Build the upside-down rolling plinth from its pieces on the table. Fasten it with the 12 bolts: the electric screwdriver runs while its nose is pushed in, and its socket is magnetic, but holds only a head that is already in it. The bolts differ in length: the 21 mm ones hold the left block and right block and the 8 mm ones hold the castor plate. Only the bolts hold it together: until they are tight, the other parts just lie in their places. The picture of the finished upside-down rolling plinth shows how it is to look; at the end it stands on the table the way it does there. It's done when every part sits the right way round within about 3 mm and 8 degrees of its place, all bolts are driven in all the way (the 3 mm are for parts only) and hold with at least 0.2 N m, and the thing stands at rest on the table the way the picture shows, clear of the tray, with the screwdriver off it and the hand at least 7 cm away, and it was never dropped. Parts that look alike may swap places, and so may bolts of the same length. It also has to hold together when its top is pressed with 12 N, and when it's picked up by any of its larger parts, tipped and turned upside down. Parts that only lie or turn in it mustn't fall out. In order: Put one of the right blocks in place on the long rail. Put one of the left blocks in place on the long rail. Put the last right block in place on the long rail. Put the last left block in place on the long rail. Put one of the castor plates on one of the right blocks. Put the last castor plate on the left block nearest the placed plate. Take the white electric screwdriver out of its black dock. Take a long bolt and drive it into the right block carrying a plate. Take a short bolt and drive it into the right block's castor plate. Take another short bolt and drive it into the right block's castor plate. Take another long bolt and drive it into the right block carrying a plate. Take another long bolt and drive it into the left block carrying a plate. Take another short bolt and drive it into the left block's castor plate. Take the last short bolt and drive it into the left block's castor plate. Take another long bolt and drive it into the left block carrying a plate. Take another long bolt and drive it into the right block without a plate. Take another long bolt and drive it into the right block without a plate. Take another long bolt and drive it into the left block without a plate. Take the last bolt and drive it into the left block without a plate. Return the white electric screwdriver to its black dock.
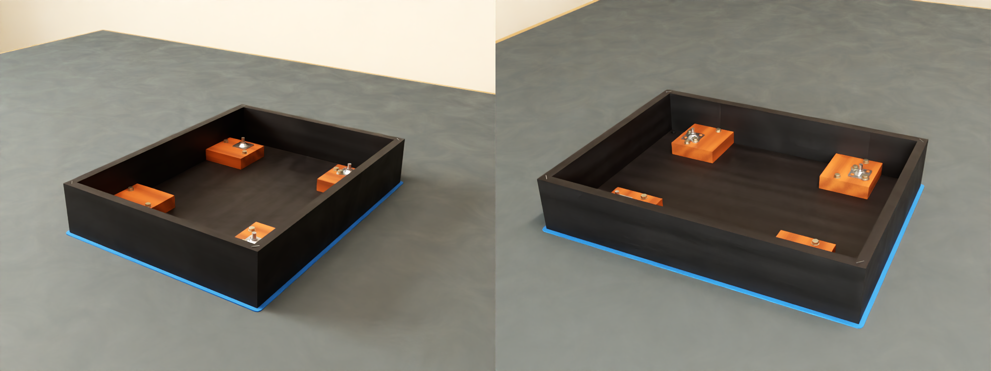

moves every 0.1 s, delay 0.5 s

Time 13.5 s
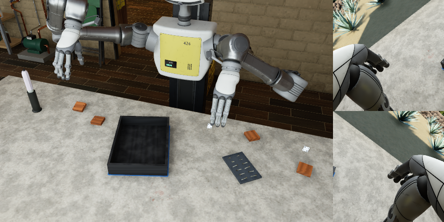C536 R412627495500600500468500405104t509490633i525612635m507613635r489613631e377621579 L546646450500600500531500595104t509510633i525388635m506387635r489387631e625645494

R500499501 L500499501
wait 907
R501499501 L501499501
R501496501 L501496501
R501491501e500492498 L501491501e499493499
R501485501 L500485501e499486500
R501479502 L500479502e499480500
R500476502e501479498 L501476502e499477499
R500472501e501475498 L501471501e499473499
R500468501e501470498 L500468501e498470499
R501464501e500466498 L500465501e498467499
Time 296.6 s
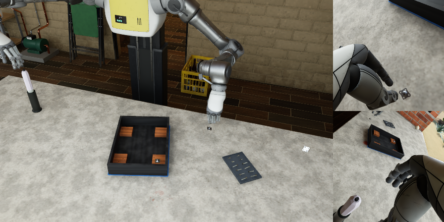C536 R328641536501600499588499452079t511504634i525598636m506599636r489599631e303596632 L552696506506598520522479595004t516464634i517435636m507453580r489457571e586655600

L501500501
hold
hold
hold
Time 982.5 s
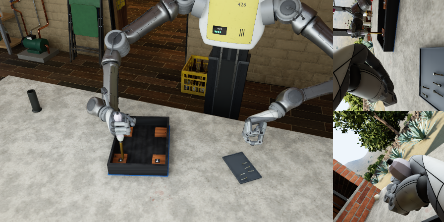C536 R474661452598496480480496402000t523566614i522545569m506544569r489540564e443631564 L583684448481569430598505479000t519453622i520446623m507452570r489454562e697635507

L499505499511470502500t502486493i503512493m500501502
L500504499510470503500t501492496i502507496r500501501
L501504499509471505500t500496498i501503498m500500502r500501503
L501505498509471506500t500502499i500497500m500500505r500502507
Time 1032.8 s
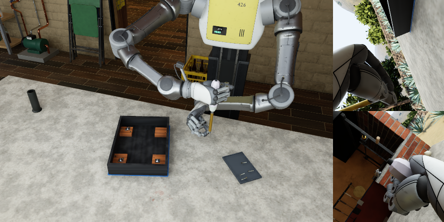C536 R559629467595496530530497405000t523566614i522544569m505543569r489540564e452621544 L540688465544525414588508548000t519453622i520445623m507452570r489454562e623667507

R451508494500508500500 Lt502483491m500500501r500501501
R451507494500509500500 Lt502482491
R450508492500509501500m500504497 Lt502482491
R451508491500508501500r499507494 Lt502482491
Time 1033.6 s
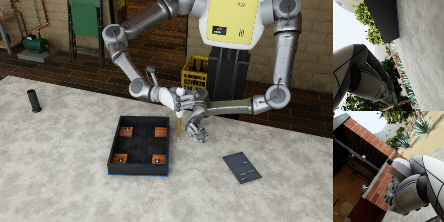C536 R524636461599496510510497401000t523566614i522545569m506543569r489540564e441621560 L540695466544525414588508547000t519453622i520445623m507452570r489455562e623668509

R452507492500509501500 Lt502482491
R452507491500509500500 Lt502482491
R460512493500507500500r499507493 Lt502482491
R474520496500505500500m499503496 Lt502482491
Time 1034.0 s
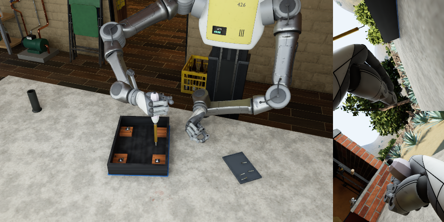C536 R502640456600495497497496400000t523566614i522545569m506544569r489540564e439621565 L540695466544525414588508547000t519453622i520445623m507452570r489455562e623668509

R488525499i500506493 Lt502482491
R498523500 Lt502482491
R503516501 Lt502482491
Lt502482491
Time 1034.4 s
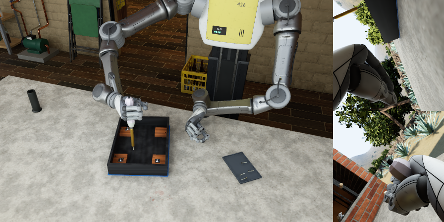C536 R481644452599495484484496401000t523566614i522545569m506544569r489540564e439622566 L540695466544525414588508547000t519453622i520445623m507452570r489455562e623668509

Lt502482491
Rm501504496 Lt502482491
Rr500507493 Lt502482491
Lt502482491
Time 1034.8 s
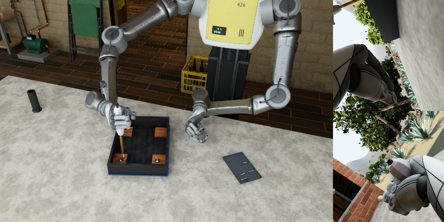C536 R475654451598495481481496402000t523566614i522544569m505543569r489540564e442628564 L540695466544526414588508547000t519453622i520445623m507452570r489455562e623668509

Lt502482491
Lt502482491
Lt502482491
Ri501506494m500504497 Lt502482491
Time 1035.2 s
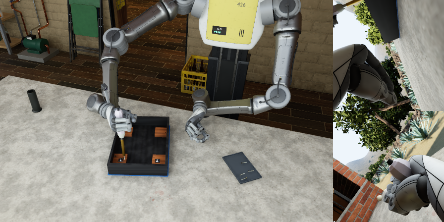C536 R476655451598495481481496402000t523566614i522544569m506543569r489540564e442628564 L540695466544525414588508547000t519453622i520445623m507452570r489455562e623668509

Lt502482491
Rr500507494 Lt502482491
Lt502482491
Lt502482491
Lt502482491
Lt502482491
Lt502482491
Rr499507493 Lt502482491
Rm500503496 Lt502482491
Lt502482491
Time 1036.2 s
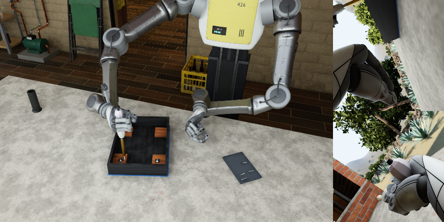C536 R476655451598495481481496402000t523566614i522545569m506544569r490540564e442628564 L540695466544525414588508547000t519453622i520445623m507452570r489455562e623668509

Lt502482491
Lt502482491
Ri501506494 Lt502482491
Lt502482491
Lt502482491
Lt502482491
Lt502482491
Lt502482491
Lt502482491
Lt502482491
Lt502482491
Lt502482491
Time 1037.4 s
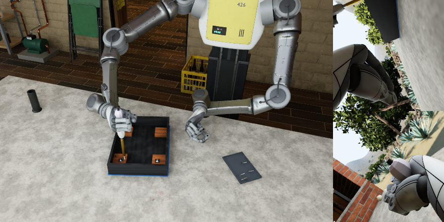C536 R476655451598495481481496402000t523566614i522544569m506543569r489540564e442628564 L540695466544525414588508547000t519453622i520445623m507452570r489455562e623668509

Lt502482491
Lt502482491
R501500501 Lt502482491
R501501502 Lt502482491
R501501502501500501500 Lt502482491
Lt502482491
Lt502482491
R502498501 Lt502482491
Rm499504497 Lt502482491
Lt502482491
Lt502482491
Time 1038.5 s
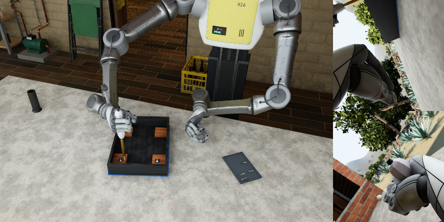C536 R476656451598495481481497402000t523566614i522544569m506543569r489540564e442628564 L540695466544525414588508547000t519453622i520445623m507452570r489455562e623668509

Lt502482491
Rm500504497 Lt502482491
Lt502482491
Lt502482491
Rm501503496 Lt502482491
Lt502482491
Lt502482491
Lt502482491
Lt502482491
Lt502482491
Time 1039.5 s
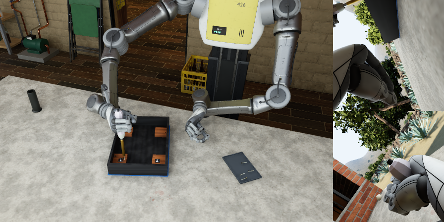C536 R476656451598495481481497402000t523566614i522545569m506544569r489540564e442628564 L540695466544525414588508547000t519453622i520445623m507452570r489455562e623668509

Lt502482491
Lt502482491
Lt502482491
Lt502482491
Lt502482491
Lt502482491
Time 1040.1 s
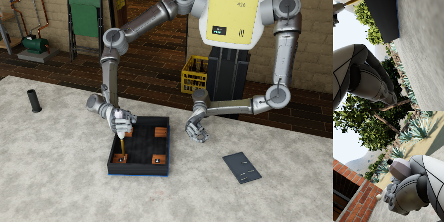C536 R476656451598495481481497402000t523566614i522545569m506543569r489540564e442628564 L540695466544525414588508547000t519453622i520445623m507452570r489455562e623668509

Lt502482491
Lt502482491
Lt502482491
Rm499504497 Lt502482491
Lt502482491
Lt502482491
Lt502482491
Lt502482491
Lt502482491
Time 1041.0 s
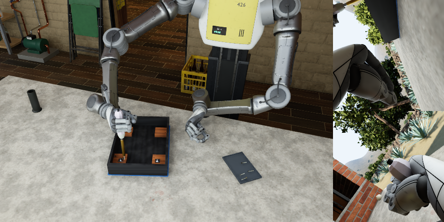C536 R476656451598495481481497402000t523566614i522545569m506544569r489540564e442628564 L540695466544525414588508547000t519453622i520445623m507452570r489455562e623668509

Rm501503496 Lt502482491
Lt502482491
R502499501 Lt502482491
R502500501 Lt502482491
R502501501 Lt502482491
R502501501 Lt502482491
R502502501 Lt502482491
Lt502482491
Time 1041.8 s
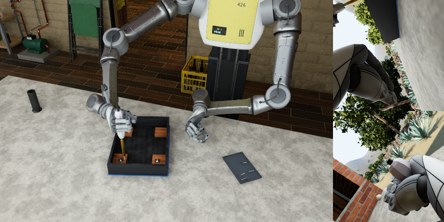C536 R476656451598495481481497402000t523566614i522545569m506543569r489540564e442628564 L540695466544525414588508547000t519453622i520445623m507452570r489455562e623668509

Lt502482491
Lt502482491
Lt502482491
Rm499504497 Lt502482491
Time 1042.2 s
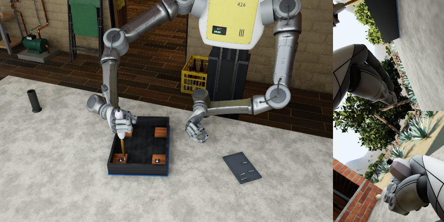C536 R476657451598496481481497402000t523566614i522545569m506543569r489540564e442628564 L540695466544525414588508547000t519453622i520445623m507452570r489455562e623668509

Lt502482491
Ri500507494 Lt502482491
Lt502482491
Lt502482491
Lt502482491
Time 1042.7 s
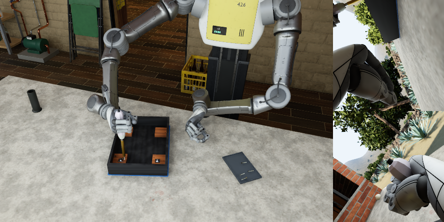C536 R476657451598496481481497402000t523566614i522545569m505544569r489540564e442628564 L540695466544525414588508547000t519453622i520445623m507452570r489455562e623668509

Lt502482491
Lt502482491
Rm501503496 Lt502482491
Lt502482491
Lt502482491
Lt502482491
Lt502482491
Ri501506493 Lt502482491
Lt502482491
Lt502482491
Rm499504497 Lt502482491
Lt502482491
Lt502482491
Lt502482491
Lt502482491
Lt502482491
Lt502482491
Rm500503496 Lt502482491
Lt502482491
Lt502482491
Rr499507494 Lt502482491
R501500501m501503497 Lt502482491
R501497501 Lt502482491
R501496501 Lt502482491
R502496501i501506494 Lt502482491
Lt502482491
R502498501 Lt502482491
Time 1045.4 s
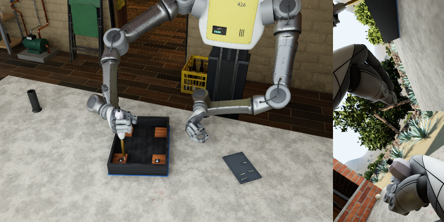C536 R476657451598496481481497402000t523566614i522545569m506543569r489540564e442628564 L540695466544525414588508547000t519453622i520445623m507452570r489455562e623668509

Rm500503497 Lt502482491
R502500501r499507493 Lt502482491
R502501501 Lt502482491
R502502501 Lt502482491
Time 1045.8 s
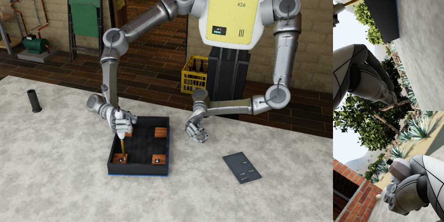C536 R476656451598495481481497402000t523566614i522545569m506544569r489540564e442628564 L540695466544525414588508547000t519453622i520445623m507452570r489455562e623668509

Rm499503497 Lt502482491
R501502501 Lt502482491
Lt502482491
Rr500507493 Lt502482491
